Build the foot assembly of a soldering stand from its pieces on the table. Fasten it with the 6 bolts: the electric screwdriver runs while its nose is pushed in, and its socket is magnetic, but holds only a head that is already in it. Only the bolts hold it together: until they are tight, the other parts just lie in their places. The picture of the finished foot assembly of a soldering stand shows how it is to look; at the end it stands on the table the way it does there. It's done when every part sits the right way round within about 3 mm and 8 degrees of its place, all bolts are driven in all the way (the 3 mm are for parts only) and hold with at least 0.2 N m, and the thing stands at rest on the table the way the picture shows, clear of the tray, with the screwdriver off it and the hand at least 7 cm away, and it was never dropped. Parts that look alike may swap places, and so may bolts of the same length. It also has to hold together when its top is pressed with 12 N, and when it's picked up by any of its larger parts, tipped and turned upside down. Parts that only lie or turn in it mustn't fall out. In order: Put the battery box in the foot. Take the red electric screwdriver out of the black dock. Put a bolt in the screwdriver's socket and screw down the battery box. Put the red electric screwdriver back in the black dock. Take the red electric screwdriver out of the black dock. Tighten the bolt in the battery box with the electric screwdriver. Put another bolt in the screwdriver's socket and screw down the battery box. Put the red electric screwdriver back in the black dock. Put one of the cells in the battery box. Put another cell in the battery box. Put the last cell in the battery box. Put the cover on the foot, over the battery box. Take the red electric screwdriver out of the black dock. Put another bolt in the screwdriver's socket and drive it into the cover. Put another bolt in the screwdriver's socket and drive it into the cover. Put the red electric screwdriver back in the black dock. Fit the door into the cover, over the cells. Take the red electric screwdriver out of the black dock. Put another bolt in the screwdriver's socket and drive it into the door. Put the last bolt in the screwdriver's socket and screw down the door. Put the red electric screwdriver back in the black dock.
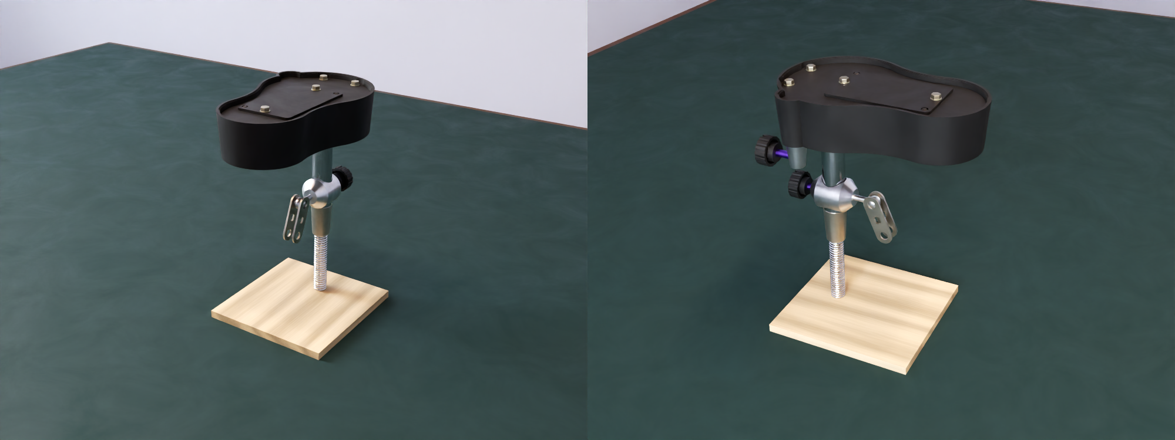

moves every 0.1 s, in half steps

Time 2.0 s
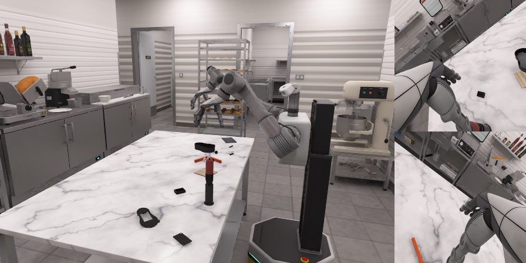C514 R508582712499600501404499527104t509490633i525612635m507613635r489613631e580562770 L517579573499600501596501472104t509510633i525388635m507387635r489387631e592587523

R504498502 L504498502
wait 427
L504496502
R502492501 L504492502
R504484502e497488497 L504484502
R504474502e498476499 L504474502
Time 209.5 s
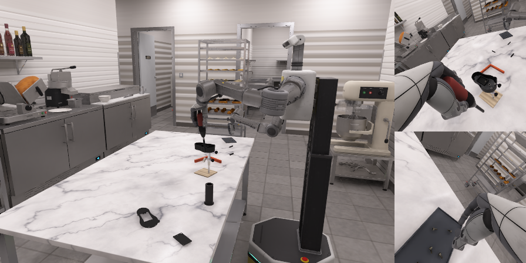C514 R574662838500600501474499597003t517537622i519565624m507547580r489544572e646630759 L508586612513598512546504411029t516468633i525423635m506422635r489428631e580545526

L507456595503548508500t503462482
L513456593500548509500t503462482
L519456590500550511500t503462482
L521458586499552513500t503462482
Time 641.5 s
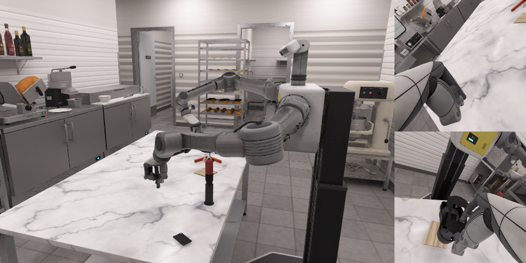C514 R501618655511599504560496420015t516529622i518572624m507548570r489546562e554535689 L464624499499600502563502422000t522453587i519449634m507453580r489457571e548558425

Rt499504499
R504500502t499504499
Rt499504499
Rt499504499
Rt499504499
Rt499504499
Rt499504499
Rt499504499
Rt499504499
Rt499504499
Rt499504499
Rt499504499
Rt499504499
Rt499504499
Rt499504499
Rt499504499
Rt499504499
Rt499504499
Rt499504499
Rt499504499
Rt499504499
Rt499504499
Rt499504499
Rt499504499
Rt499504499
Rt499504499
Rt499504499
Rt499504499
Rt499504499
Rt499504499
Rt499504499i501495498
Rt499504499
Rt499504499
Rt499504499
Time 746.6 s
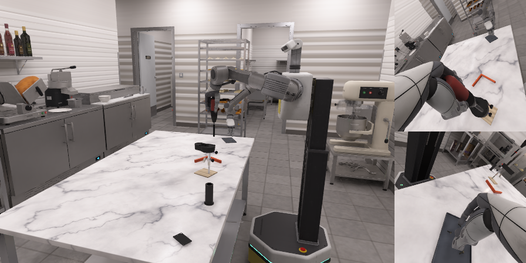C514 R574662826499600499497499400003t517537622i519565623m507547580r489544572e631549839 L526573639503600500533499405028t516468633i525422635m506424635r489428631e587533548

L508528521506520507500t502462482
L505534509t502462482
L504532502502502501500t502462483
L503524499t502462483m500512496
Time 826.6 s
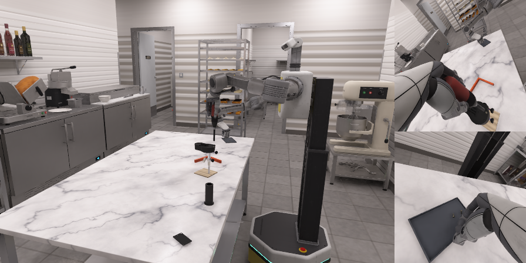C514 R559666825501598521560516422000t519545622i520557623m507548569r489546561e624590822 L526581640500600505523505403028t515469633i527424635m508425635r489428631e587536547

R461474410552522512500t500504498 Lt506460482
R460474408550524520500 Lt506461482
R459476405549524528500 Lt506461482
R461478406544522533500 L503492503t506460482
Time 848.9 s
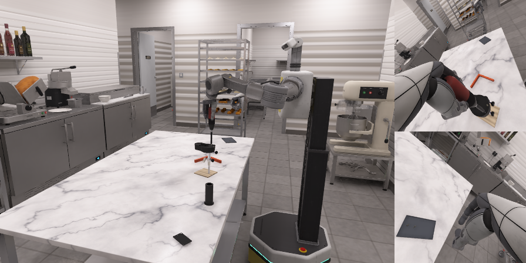C514 R586606849499600501402499521003t517537622i519565623m507547580r489543572e693581831 L521583635502600504524504403028t516468633i526423635m507425635r489428631e586542548

L502506495502500501500t502461482
L502508495t502461482
L502506496502500501500t502461482
L503506497t502461482e500500500
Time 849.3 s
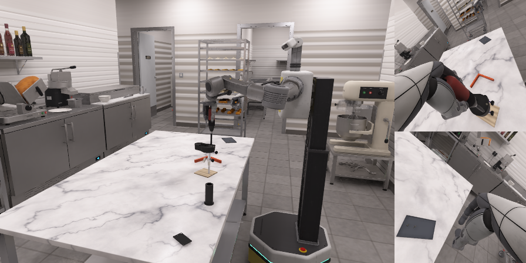C514 R586606849499600501402499521003t517537622i519565623m507547580r489543572e693581831 L521585634502600505524505403028t516468633i526423635m507425635r489428631e587543547

L503502499t502461482
Lt502461482
Lt502461482
Lt502461482
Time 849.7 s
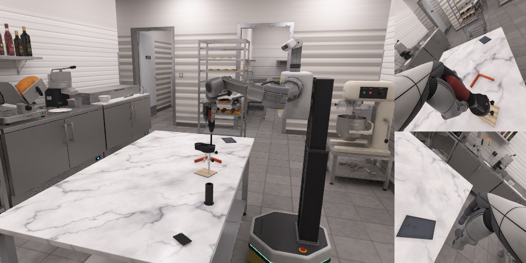C514 R586606849499600501402499521003t517537622i519565623m507547580r489543572e693582831 L521586634502600505524505403028t516468633i526423635m507425635r489428631e587542547

Lt502461482
Lt502461482
Lt502461482
Lt502461482
Lt502461482
L503498499t502461482
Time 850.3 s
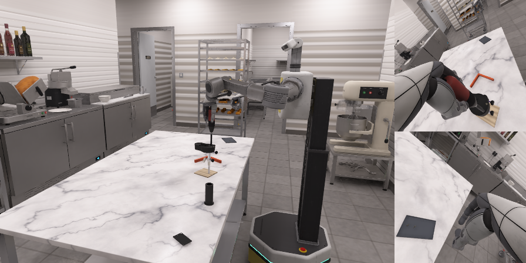C514 R586606849499600501402499521003t517537622i519565623m507547580r489543572e693582831 L521586634502600505524505403028t516468633i526423635m507425635r489428631e587542547

L502498501t502461482
L500498500t502461482
L500498500t502461482
L502500501t502461482
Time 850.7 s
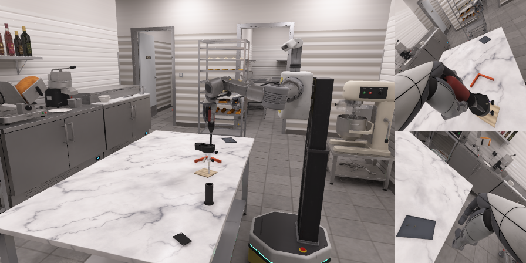C514 R586606849499600501402499521003t517537622i519565623m507547580r489543572e693582831 L521587635502600505524505403028t516468633i526423635m507425635r489428631e587543547

L503500499t502461482
L503500499t502461482
Lt502461482
L502500501t503461482i496529490
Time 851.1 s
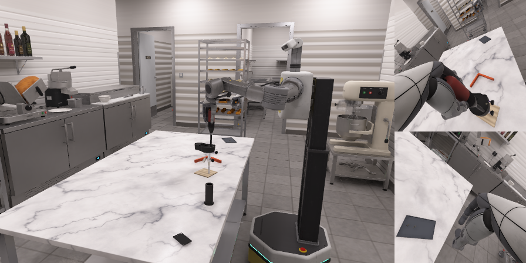C514 R586606849499600501402499521003t517537622i519565623m507547580r489543572e693582831 L521588635502600505524505403028t516468633i526423635m507425635r489428631e587544547

L503500499t503461482
Lt503461482
Lt502461482
Lt502461482
Lt502461482
Lt502461482
Lt502461482
L503498499t502461482
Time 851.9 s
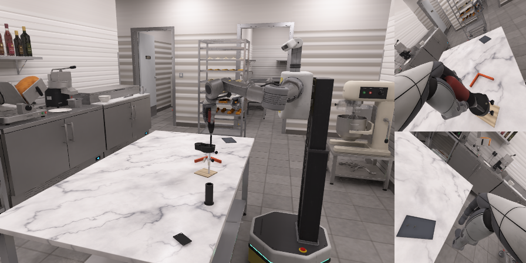C514 R586606849499600501402499521003t517537622i519565623m507547580r489543572e693582831 L521588635502600505524505403028t516468633i525423635m507425635r489428631e587544547

Lt502461482
L503500499t502461482
L501502498t502461482
L503502499t502461482
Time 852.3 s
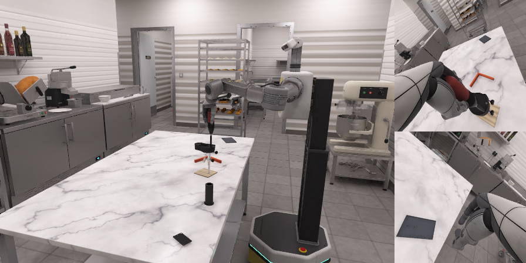C514 R586606849499600501402499521003t517537622i519565623m507547580r489543572e693582831 L521589635502600506524505403028t516468633i525423635m507425635r489428631e587544547

L503504499t502461482
L503504499t502461482
Lt502461482
Lt502461482
Lt502461482
L503504499t502461482
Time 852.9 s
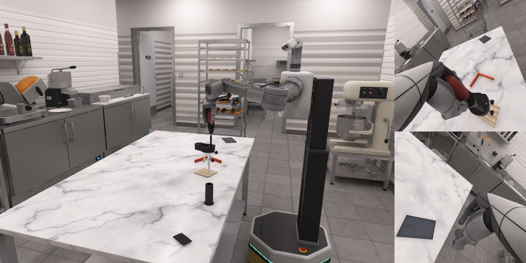C514 R586606849499600501402499521003t517537622i519565623m507547580r489543572e693582831 L521589635502600506524505403028t516468633i525423635m507425635r489428631e587545547

Lt502461482
Lt502461482
Lt502461482
Lt501461482
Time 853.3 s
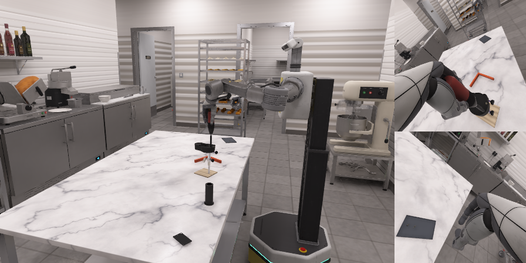C514 R586606849499600501402499521003t517537622i519565623m507547580r489543572e693582831 L521589635502600506524505403028t516468633i525423635m507425635r489428631e587545548

Lt501461482
Lt501461482
L503504497t501461482
Lt501461482
